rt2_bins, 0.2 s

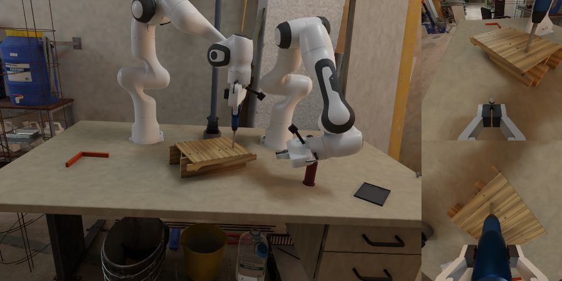R 387 84 265, -1 0 -100, 96 -26 -1, 36. L 520 245 130, -17 -94 -30, -98 18 0, 2. Camera 1473 -35 515, -94 2 -33, 0 100 5

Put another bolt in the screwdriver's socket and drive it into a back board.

0 128 128 128 128 128 128 169 128 128 128 129 128 128 255
